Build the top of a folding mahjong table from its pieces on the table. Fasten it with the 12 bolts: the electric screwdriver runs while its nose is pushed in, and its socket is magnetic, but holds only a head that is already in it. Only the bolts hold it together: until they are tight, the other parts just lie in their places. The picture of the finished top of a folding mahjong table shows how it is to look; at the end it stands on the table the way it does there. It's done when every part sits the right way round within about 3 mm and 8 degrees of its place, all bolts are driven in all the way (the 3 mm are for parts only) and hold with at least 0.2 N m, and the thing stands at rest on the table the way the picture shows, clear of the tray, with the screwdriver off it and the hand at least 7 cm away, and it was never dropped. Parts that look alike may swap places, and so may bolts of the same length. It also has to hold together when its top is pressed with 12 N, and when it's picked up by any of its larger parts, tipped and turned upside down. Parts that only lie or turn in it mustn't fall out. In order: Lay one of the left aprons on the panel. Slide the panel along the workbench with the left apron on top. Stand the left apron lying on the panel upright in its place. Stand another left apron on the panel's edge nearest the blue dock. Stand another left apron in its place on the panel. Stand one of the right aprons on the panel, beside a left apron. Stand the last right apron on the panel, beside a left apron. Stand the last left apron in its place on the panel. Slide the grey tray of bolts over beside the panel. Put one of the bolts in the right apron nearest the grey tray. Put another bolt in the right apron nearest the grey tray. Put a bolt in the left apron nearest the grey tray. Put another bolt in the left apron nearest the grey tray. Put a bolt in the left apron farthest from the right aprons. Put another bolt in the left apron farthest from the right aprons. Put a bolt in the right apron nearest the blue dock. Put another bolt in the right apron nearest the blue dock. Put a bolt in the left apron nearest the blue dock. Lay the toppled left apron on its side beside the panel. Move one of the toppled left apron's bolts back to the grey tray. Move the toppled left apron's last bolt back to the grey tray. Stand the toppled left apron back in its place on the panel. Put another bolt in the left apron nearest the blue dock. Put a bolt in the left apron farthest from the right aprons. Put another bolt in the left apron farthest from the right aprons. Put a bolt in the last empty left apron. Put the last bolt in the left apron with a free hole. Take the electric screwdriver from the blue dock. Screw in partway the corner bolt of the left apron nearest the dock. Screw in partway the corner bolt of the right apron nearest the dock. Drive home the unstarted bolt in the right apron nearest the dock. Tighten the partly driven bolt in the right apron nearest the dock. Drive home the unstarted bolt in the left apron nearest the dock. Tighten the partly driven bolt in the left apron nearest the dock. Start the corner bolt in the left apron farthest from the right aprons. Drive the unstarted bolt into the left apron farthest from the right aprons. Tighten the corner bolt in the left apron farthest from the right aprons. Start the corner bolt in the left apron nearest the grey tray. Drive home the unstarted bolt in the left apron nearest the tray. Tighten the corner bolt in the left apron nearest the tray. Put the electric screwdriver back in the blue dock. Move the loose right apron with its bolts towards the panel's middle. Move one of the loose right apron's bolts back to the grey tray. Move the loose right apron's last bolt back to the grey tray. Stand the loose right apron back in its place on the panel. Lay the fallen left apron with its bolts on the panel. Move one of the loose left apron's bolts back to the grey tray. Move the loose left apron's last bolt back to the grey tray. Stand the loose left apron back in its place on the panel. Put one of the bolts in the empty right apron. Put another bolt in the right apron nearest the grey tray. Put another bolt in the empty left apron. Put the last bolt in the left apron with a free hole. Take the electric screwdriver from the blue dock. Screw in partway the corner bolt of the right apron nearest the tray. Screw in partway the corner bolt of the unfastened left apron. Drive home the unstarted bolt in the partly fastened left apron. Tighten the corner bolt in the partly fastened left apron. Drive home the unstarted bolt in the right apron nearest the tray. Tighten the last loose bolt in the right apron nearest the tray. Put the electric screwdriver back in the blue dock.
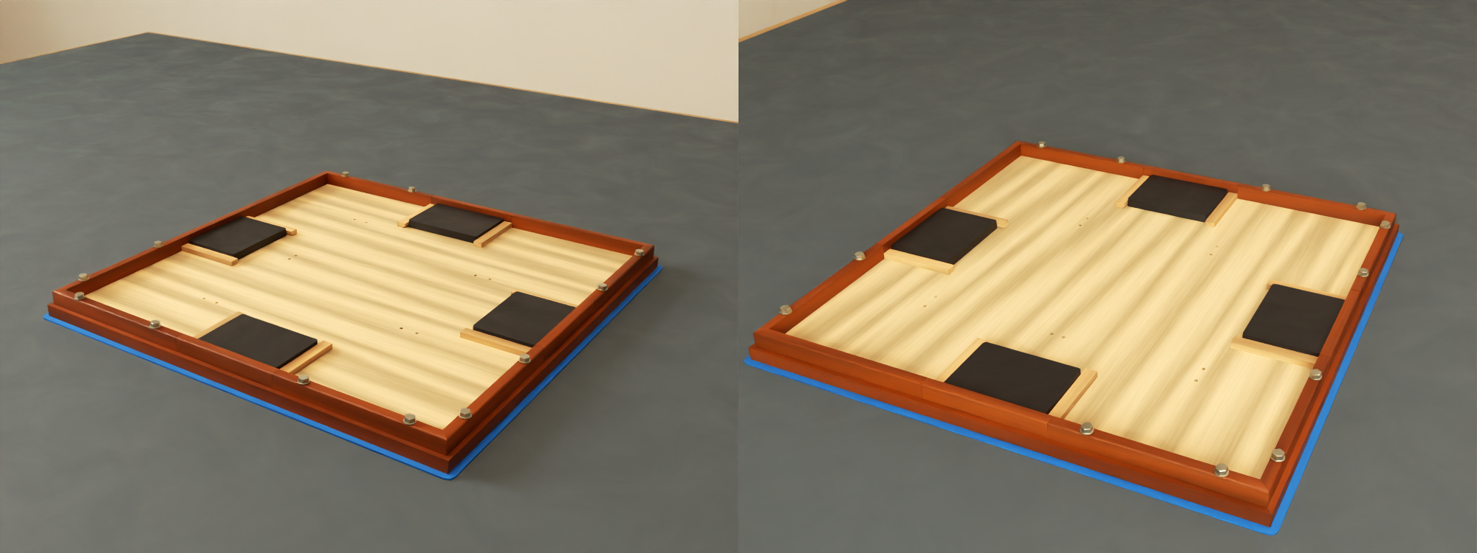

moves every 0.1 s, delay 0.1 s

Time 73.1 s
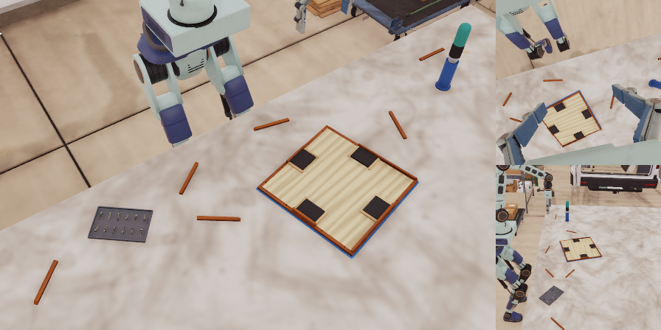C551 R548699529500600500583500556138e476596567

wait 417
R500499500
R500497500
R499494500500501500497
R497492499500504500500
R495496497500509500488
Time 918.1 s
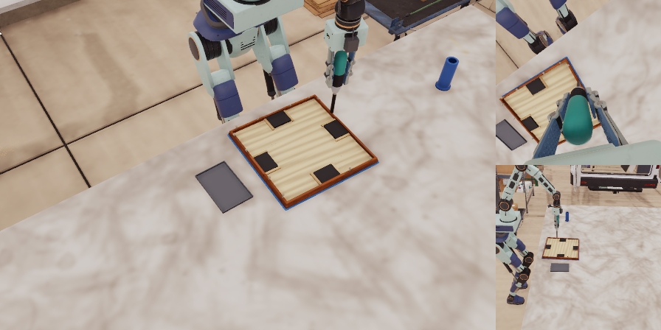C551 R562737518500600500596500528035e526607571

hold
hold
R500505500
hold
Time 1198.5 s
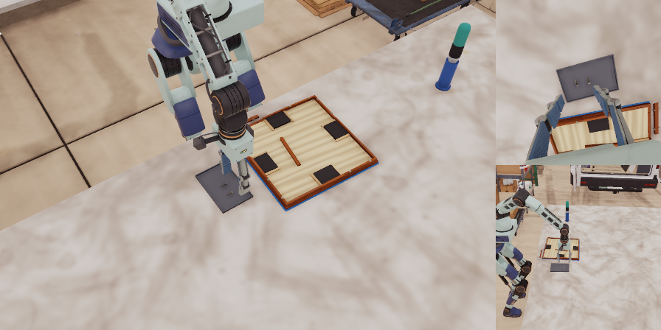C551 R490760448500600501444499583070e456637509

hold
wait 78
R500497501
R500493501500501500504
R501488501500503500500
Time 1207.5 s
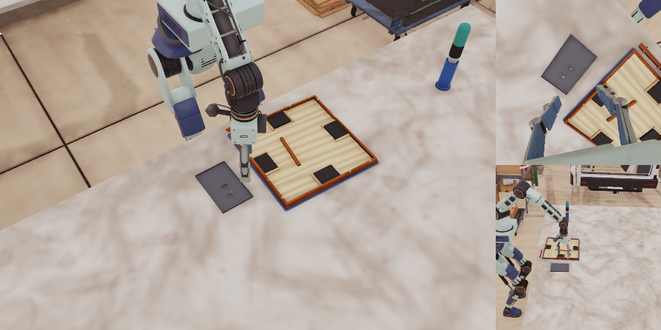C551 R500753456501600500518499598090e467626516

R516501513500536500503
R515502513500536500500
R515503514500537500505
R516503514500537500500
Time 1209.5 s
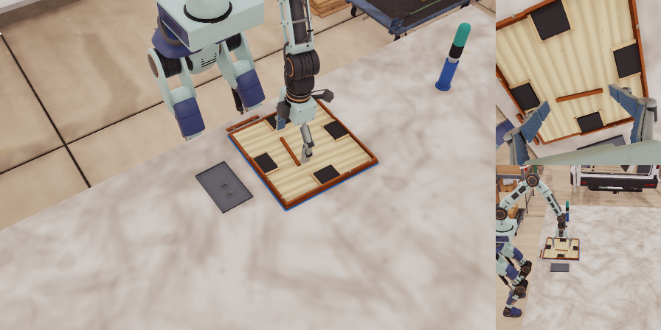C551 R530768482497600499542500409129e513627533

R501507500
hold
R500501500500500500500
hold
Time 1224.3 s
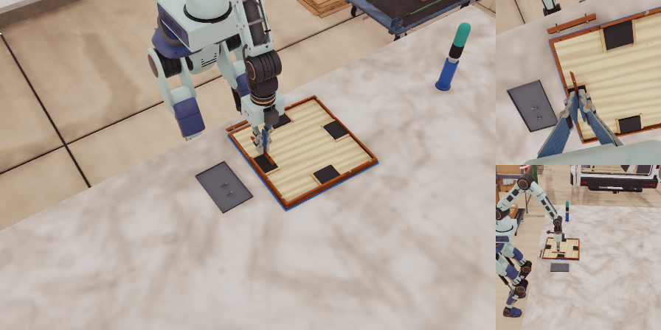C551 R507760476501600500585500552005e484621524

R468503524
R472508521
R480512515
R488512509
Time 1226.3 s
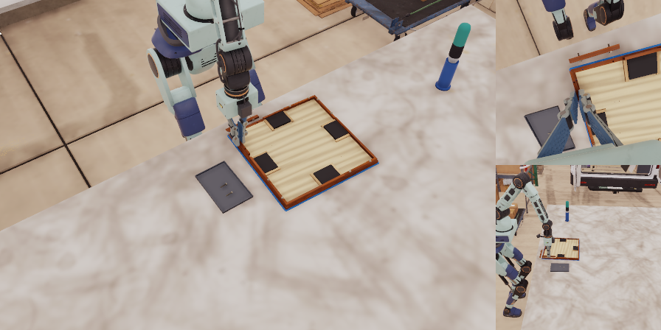C551 R492766487501600500585500552005e477618526

R501506500500501500500
R502507500
R502505500
R502503500
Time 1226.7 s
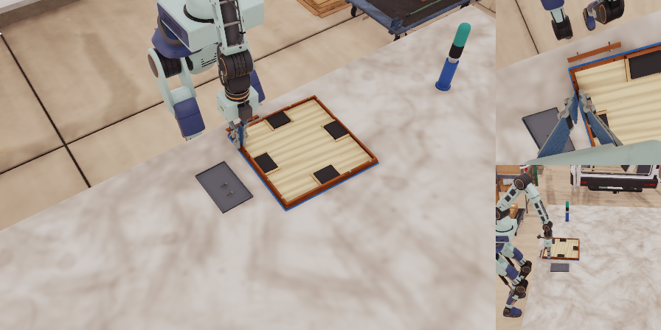C551 R493768487500600500586500551005e478620524

hold
hold
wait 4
R500500500500500500514
R500500500500500500507
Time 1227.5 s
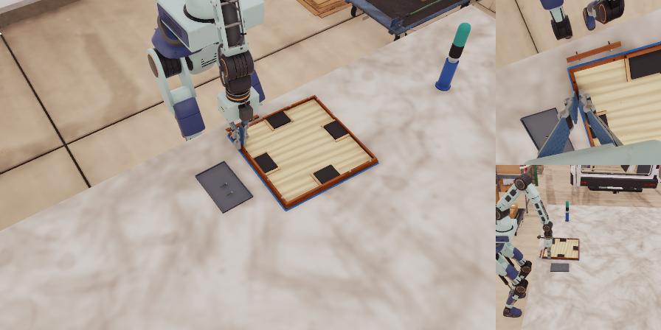C551 R493769487500600500586500551005e478620523

hold
hold
hold
hold
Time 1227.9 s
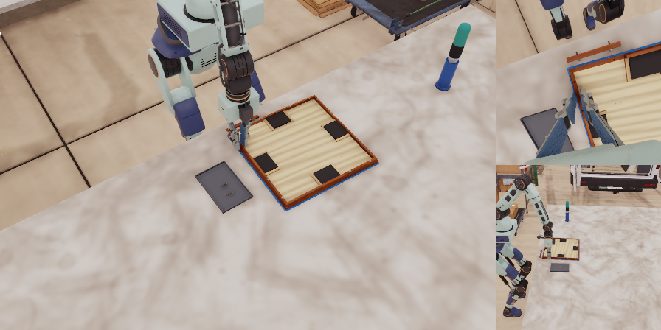C551 R493769487500600500586500551013e478620523

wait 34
R500498500
R500495500500500500505
R500490502
R500486505500499500524
R500486510
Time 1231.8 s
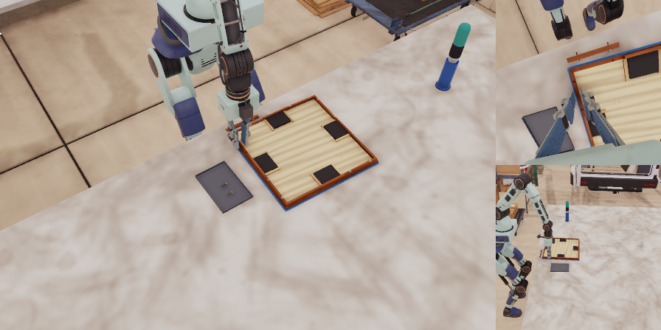C551 R493766488500600500586500552021e477617527

R501489516500500500539
R501493522
R502497526500499500540
R502501528500499500534
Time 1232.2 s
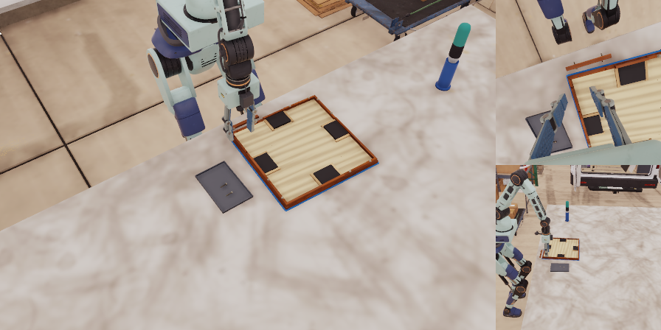C551 R493761495501600500585500552070e478612533

R501503527501499500540
R501506525501499500529
R501510523500499500523
R501513517
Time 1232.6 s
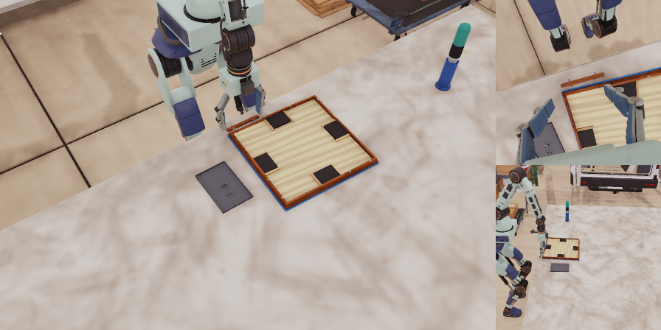C551 R494763506501600500585500553119e479611535

R501514510
R500512505501500500500
R500508502
R500504500
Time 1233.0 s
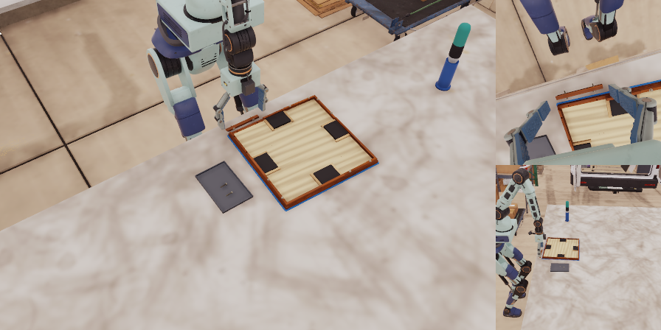C551 R494768511500600500584500554128e483614532

hold
hold
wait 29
R500500500500500500503
R500502500500500500503
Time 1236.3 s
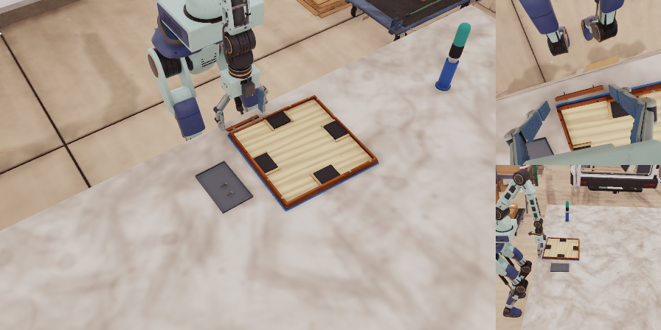C551 R494769511500600500584500554128e483614531

R501504501500500500494
R501506501
R500507501500500500491
R500507500
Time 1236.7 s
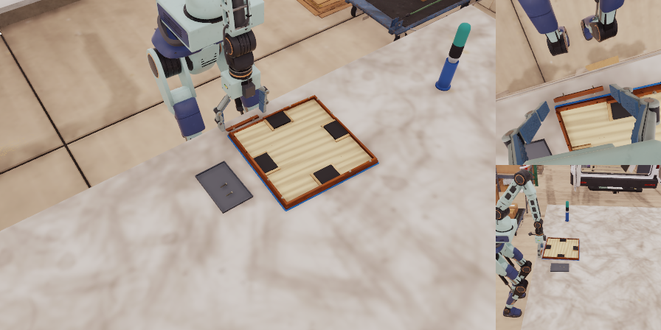C551 R494771511500600500584499554131e484616529

R500506500
R500505500
R500503501500500500491
hold
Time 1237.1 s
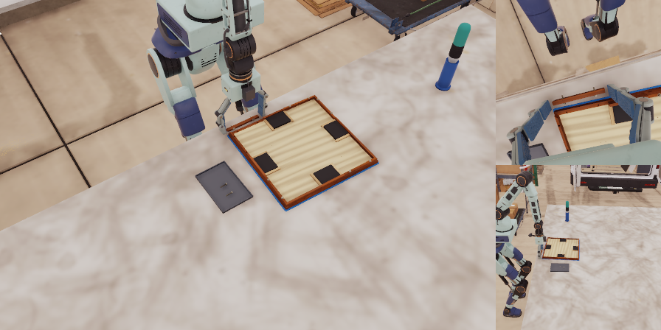C551 R494774511501600500584499554121e485618528

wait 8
R500500500500500500484
hold
hold
hold
hold
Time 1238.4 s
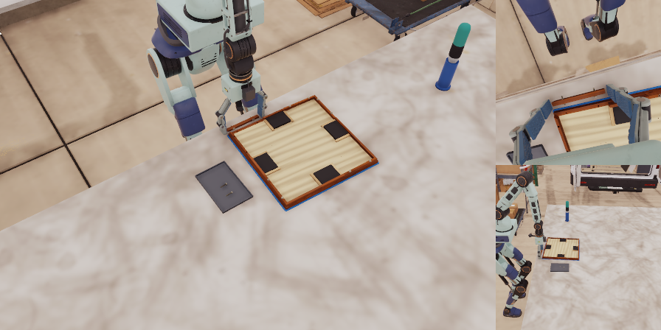C551 R494774511501600500584499554121e486618528

hold
hold
hold
hold
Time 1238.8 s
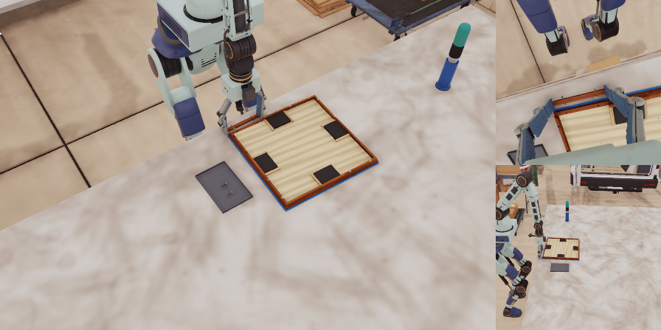C551 R494774511500600500584500554113e486618528

R500501500500500500490
hold
hold
hold
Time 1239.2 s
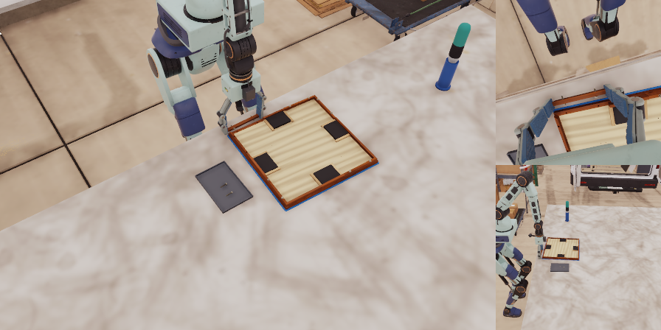C551 R494774511500600500584500554112e486618528

hold
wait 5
R500499500
R500497500
R500492500
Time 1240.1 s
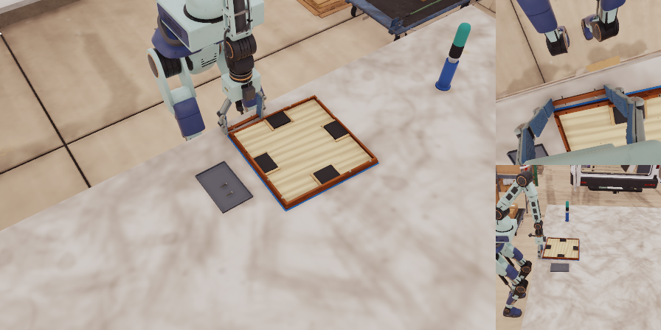C551 R494774511500600500584500554112e486618528

R499487500
R500484499500498500500
R502483497500496500500
R506486493500491500500
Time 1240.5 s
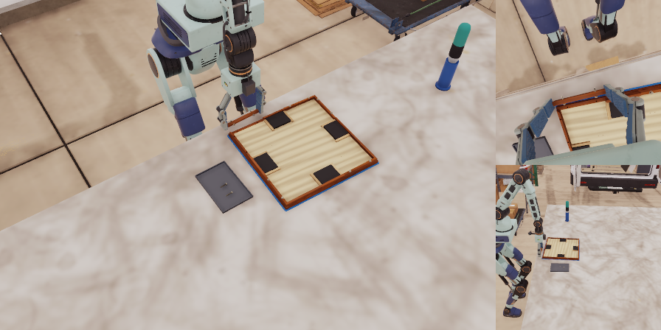C551 R494768511500600500583500556112e483614532

R511490487500484500500
R516494481501477500500
R520498476501470500500
R522500474500467500500
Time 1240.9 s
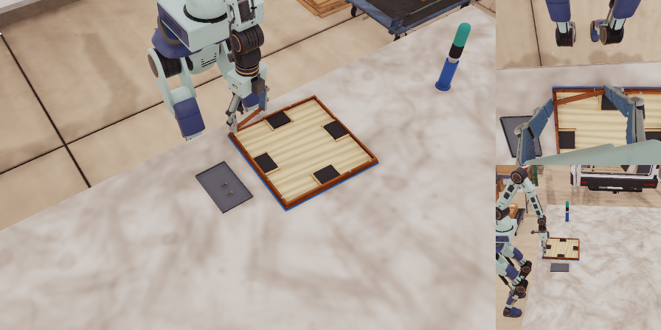C551 R500764505500600501564499576112e481612534

R522500475499467499500e494511483
R523500475499467499500
R523500474499466499500
R523500475500466500500
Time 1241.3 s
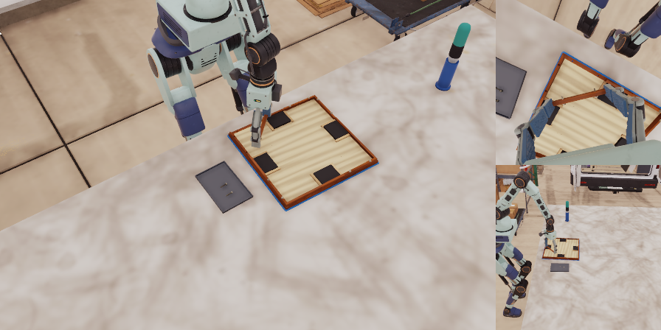C551 R511764493500600501512499599112e478619525

R523499475500467500500
R523500476499468500500
R521501477499470499500
R517504481499475499500
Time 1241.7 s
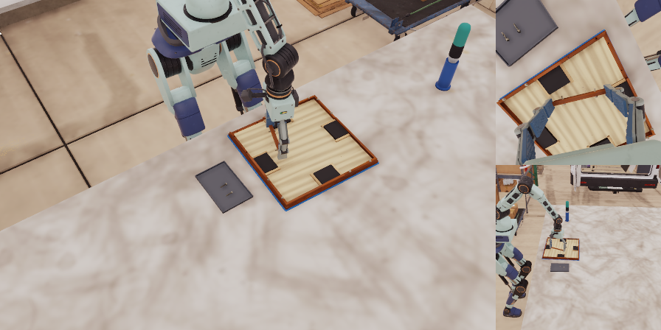C551 R520764484500600501469499595112e478624519

R512509487500483500500
R507512493500490500500
R503513497
R500512500
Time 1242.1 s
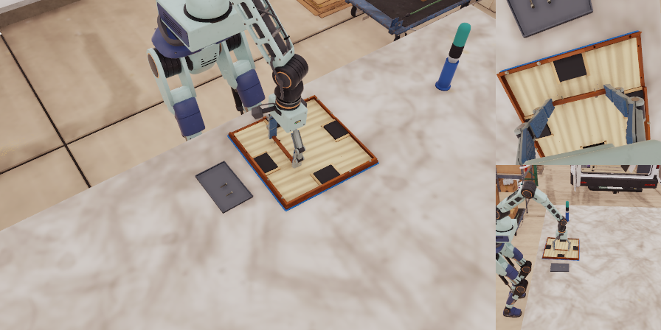C551 R524768479500600501448499586112e478631513

R500509500
R500506500
hold
R500501500
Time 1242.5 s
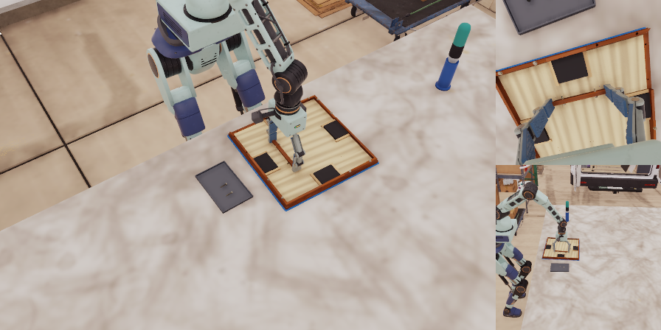C551 R524771479500600501449499586112e480633511

hold
hold
hold
hold
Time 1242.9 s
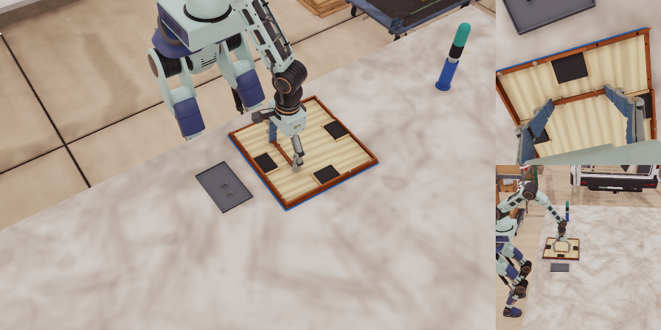C551 R524771479500600501449499586112e480633511

R500500500500499500514
R500500500500499500510
R500500500500500500500
hold
hold
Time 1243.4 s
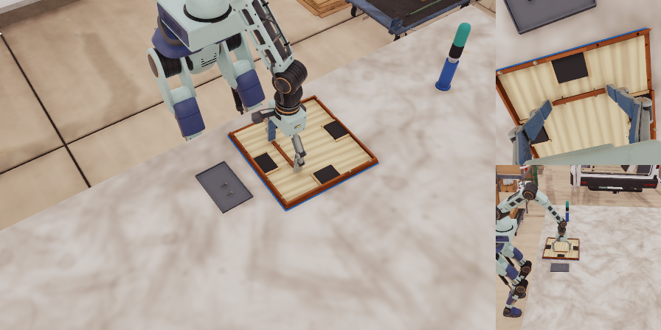C551 R524771479500600501448499585123e480633511

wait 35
R500499500
R500497500
R500493501500500500495
R500488502
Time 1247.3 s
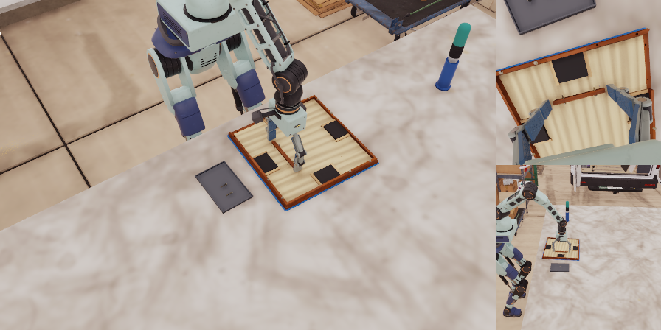C551 R524771479500600501448499585123e480633511

R499485504500500500474
R499485508
R499487512500500500460
R499492516500500500472
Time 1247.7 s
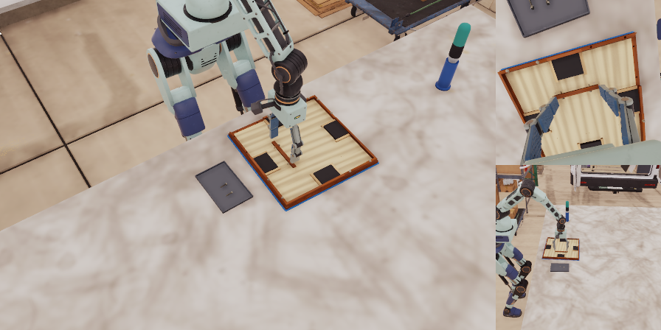C551 R524764481500600501448499585092e478628515

R499497516500500500466
R499501514
R499505511501500500494
R499506506
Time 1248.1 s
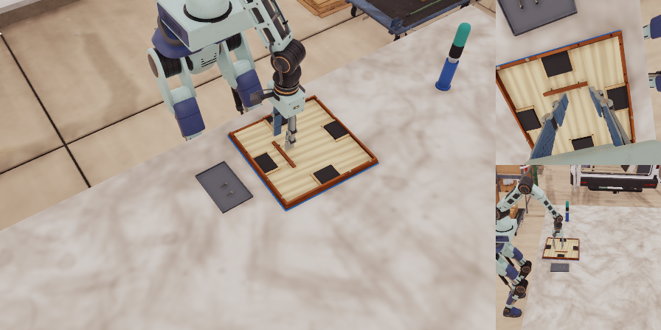C551 R523764488500600501448499585050e479624518

R499505502
R500503500
hold
R500500500
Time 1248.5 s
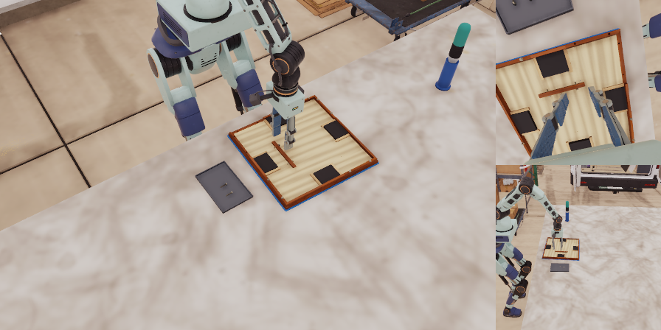C551 R523765489500600501448499585050e479625518

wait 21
R500500500500500500488
R501500500
R501501500500500500468
R501501501
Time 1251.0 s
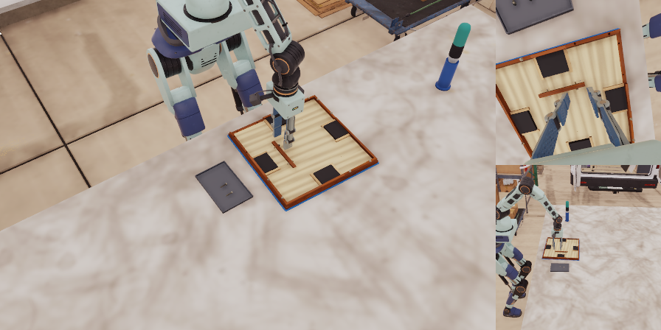C551 R523765489500600501448499585037e479625518

R501502501500499500486
R501504501
R500507500
R500507500
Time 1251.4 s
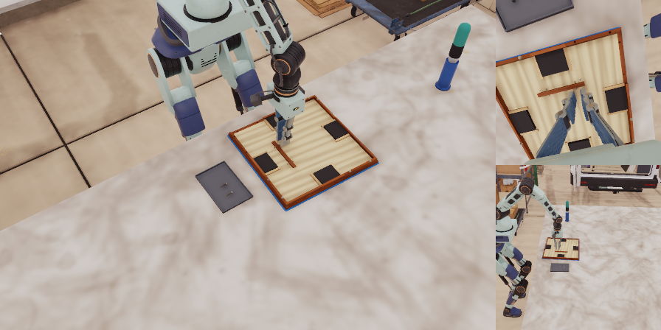C551 R524767489500600501447499585013e480626517

R499506500
R499505500
R499503499499500500503
R499501499
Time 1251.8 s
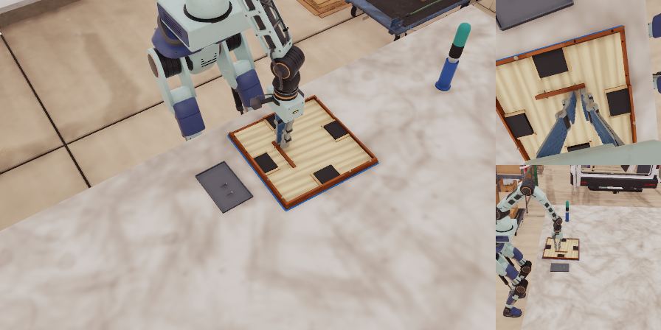C551 R523769489500600501447499585013e481627516

R499501500500500500496
R499501500
hold
hold
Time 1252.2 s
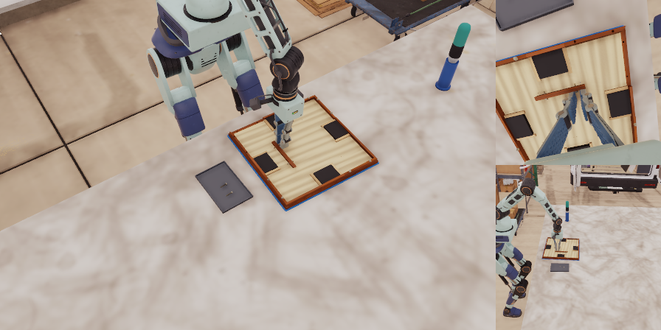C551 R523769489500600501447499585012e481627516

hold
hold
hold
hold
hold
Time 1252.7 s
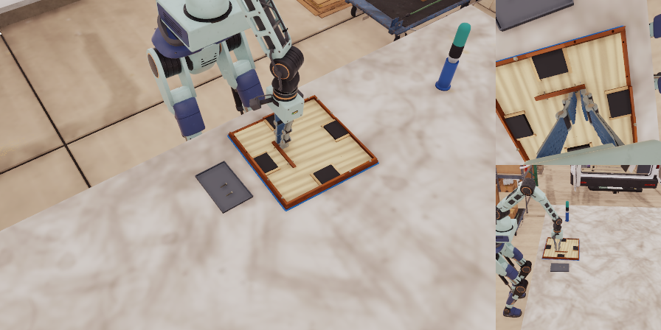C551 R523769489500600501447499585012e481627516

hold
R500500500500500500494
R500500500500500500494
R500500500500500500491
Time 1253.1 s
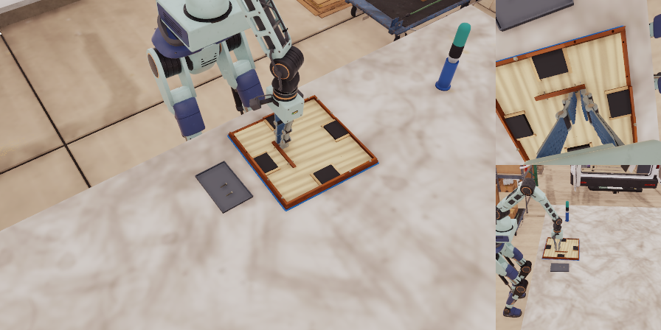C551 R523769489500600501447499585007e481627516

hold
hold
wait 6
R501500500
R501500501
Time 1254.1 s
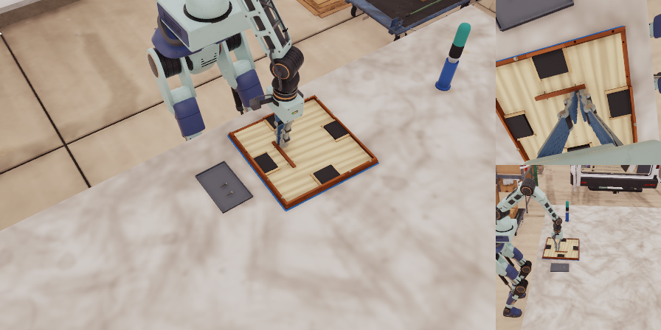C551 R523769489500600501447499585006e481627516

R502500501501500499500
R501499501502500496500
R500497500504501493500
R498497500506500490500
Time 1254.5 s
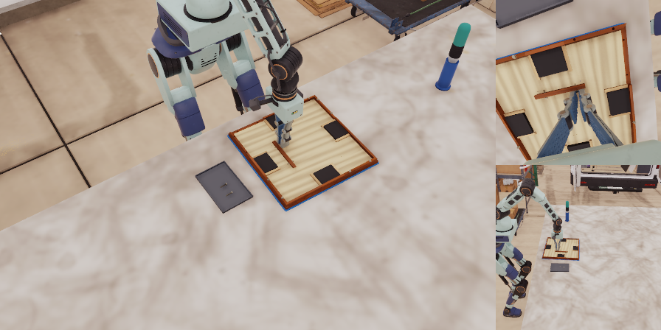C551 R523769489505600504448500585006e476628515

R498497498508500488500
R497496498508500487500
R497496498508500486500
R497497498508500486500
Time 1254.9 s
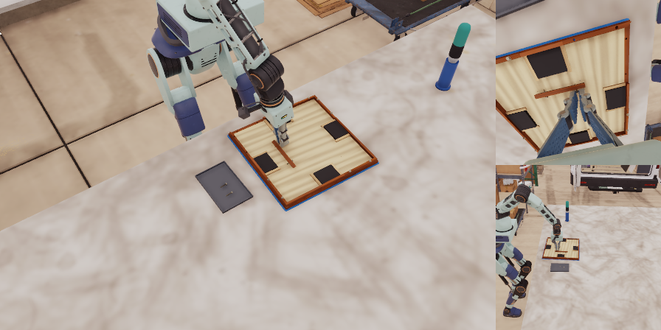C551 R522767489523596515447499585006e457634510

R496498498509500486500
R496498498509500486500
R497498498508500486500
R497498498508500486500
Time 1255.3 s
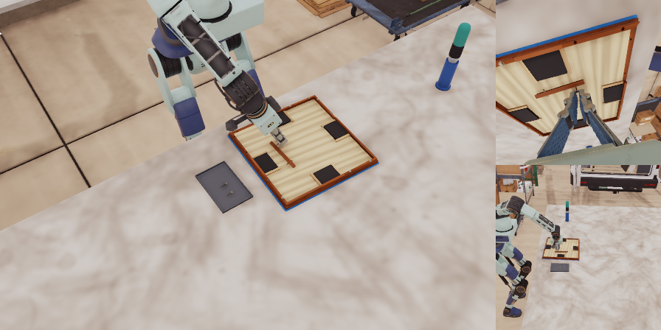C551 R521766488540588526447499585006e442644508

R497499498508500486500
R496499498508500487500
R497499498507501489500
R499498499504501492500
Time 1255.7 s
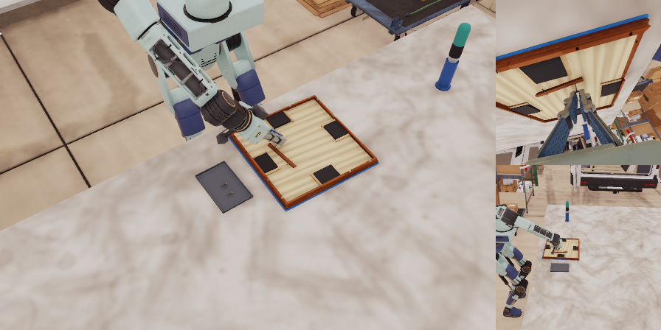C551 R520765487557573536447499585006e425662507

R500498500502500496500
R501498501
R501499501
R501498501
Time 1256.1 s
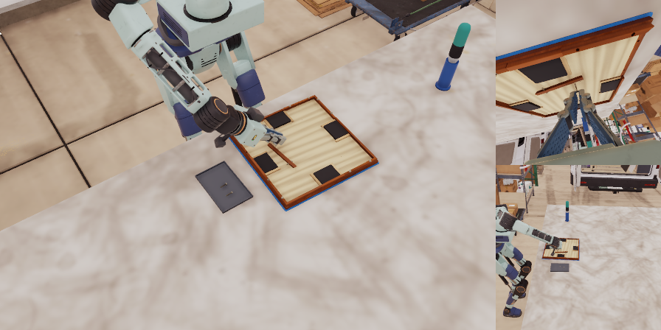C551 R520764487560571538447500585006e423664508

R501498501
R502498501
R502498501
R502497501
